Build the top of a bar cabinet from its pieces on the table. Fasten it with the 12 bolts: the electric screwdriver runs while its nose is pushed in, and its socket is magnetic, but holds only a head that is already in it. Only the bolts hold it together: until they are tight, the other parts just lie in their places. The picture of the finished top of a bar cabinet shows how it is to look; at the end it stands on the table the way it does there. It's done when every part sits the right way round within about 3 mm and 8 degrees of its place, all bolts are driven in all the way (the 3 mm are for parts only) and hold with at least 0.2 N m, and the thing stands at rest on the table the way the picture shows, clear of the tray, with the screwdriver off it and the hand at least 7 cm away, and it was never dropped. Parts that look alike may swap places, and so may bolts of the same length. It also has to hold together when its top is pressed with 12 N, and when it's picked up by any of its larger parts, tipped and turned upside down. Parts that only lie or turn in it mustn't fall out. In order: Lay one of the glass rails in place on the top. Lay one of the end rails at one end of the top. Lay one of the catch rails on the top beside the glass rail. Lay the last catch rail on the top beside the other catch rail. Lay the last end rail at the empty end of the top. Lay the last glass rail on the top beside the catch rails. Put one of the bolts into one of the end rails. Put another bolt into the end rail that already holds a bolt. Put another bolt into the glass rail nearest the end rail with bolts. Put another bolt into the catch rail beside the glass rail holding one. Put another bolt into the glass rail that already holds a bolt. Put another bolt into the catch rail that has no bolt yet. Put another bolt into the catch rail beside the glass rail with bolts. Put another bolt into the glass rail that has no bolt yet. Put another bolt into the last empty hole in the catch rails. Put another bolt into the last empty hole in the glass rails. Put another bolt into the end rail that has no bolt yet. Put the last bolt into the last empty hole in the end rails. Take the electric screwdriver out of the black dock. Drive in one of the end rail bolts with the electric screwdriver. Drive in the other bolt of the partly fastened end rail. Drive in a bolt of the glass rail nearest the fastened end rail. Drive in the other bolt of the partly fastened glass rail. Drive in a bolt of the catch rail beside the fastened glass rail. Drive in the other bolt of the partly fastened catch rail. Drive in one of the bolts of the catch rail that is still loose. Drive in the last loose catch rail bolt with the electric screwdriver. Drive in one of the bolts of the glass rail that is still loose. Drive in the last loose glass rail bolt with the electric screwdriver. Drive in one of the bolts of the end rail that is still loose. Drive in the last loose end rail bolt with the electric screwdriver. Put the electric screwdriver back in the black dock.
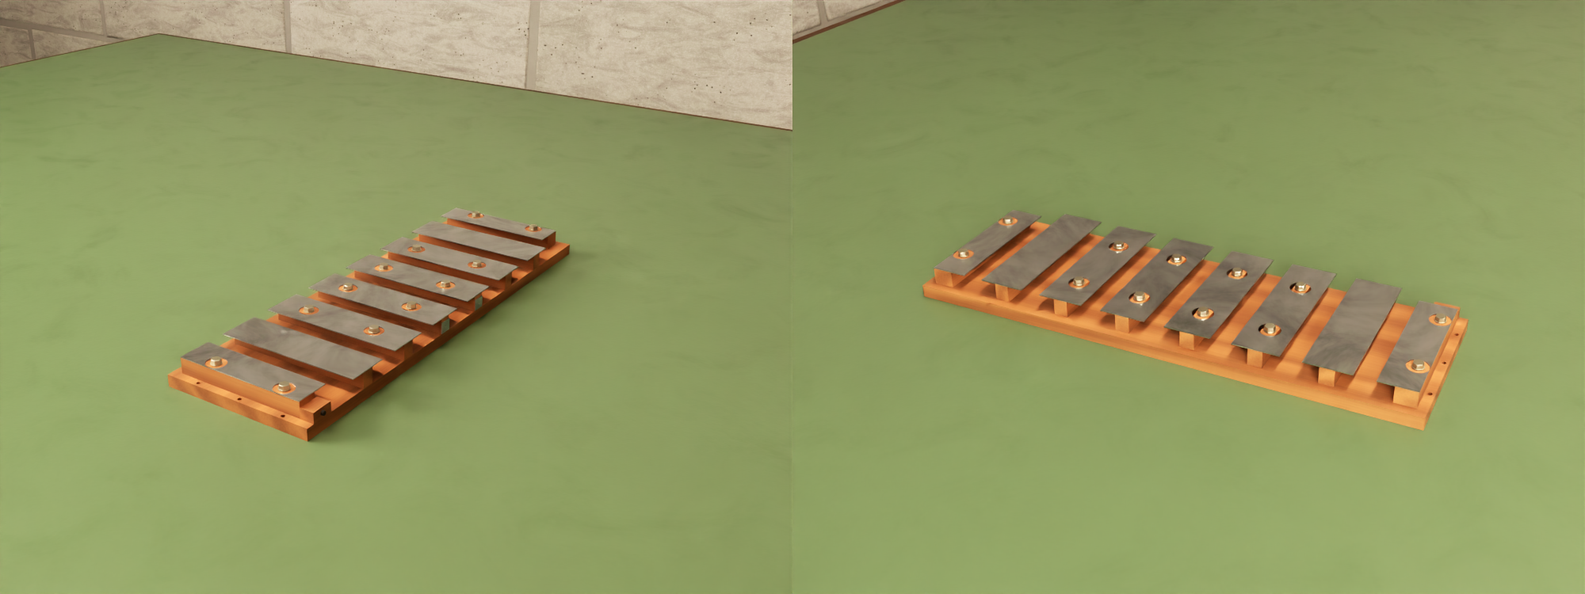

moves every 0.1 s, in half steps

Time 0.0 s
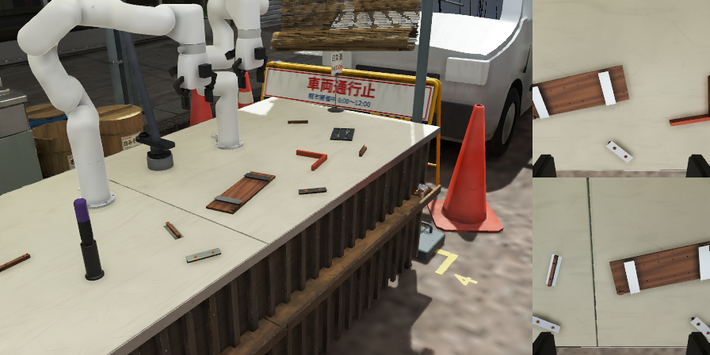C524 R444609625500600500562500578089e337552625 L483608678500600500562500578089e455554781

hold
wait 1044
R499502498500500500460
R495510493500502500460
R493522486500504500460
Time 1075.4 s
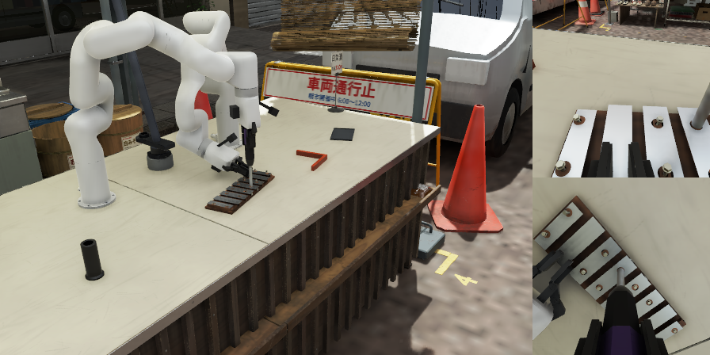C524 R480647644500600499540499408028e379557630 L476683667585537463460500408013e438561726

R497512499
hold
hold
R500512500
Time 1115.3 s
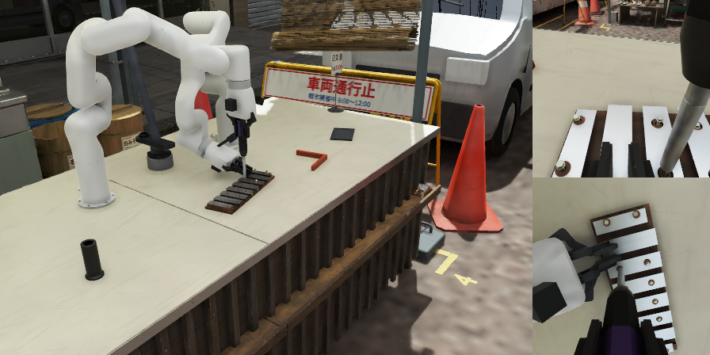C524 R474644658500600500575500434028e374555633 L476683667585537463460500408013e438561726

R499500498
R496500501
hold
R498500504
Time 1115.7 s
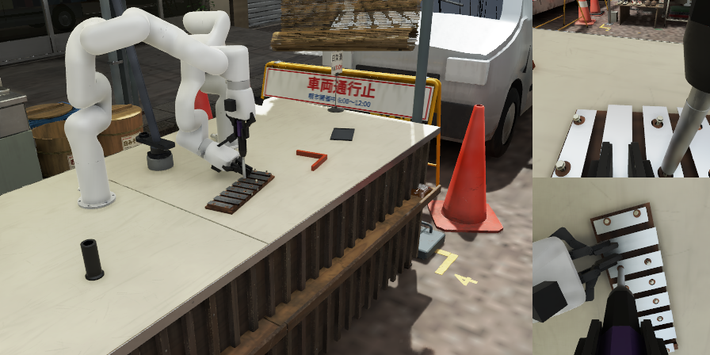C524 R474645658501600500575499434028e373555633 L476683667585537463460500408013e438561726

hold
R501500502
R502500499
hold
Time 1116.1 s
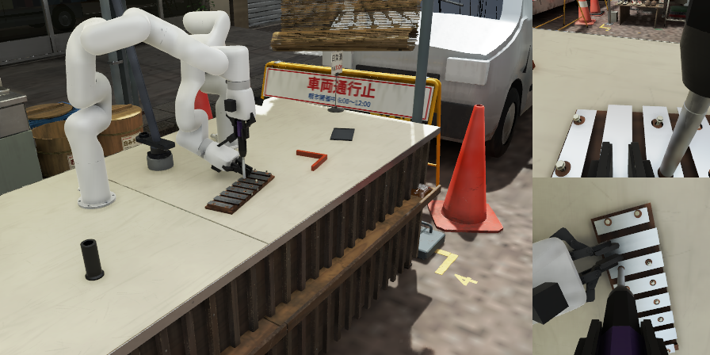C524 R474645658500600500575500434028e373555633 L476683667585537463460500408013e438561726

R500500500
hold
hold
hold
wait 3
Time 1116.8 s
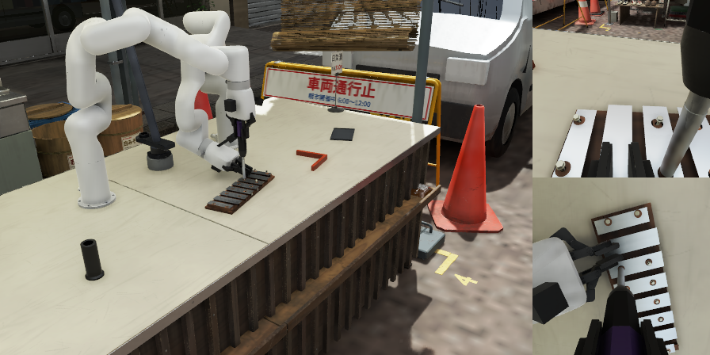C524 R474645658500600500575500434028e373555633 L476683667585537463460500408013e438561726

hold
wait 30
R500504500
R500506500
R500510500
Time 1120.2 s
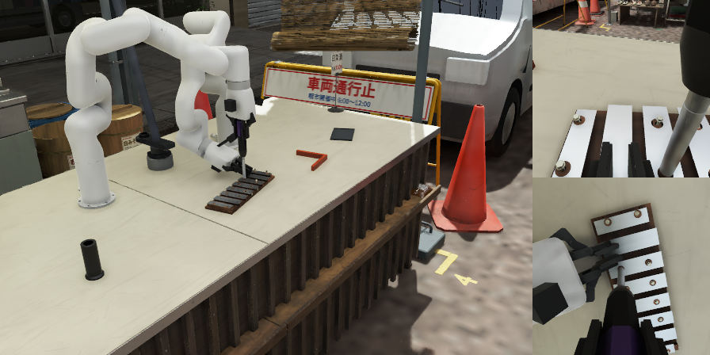C524 R474645658500600500575500434028e373555633 L476683667585537463460500408013e438561726

R500512500
hold
R499510498
R497512499
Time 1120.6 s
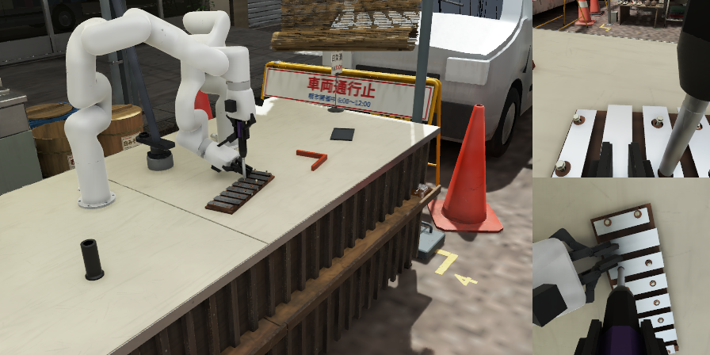C524 R474645658500600500575500434028e374555633 L476683667585537463460500408013e438561726

R497512499
R500512500
hold
R499512498
